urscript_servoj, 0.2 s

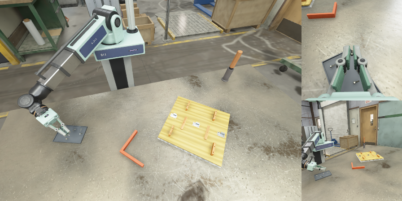R joints 46 74 86 86 70 -81 75, 631 -295 71, 70 62 -37, 67 -75 1, 6. Torso joints 605. Base. Camera 1029 27 670, -61 16 -77, 26 96 -1
servoj([0.7983, 1.2843, 0.086, 0.086, 1.2235, -1.4182, 1.3118])
rq_move(239)
set_torso([0.605])
set_base([0.000, 0.000, 0.0000])

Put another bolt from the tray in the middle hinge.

servoj([0.7996, 1.2937, 0.085, 0.085, 1.2256, -1.4230, 1.3204])
rq_move(246)
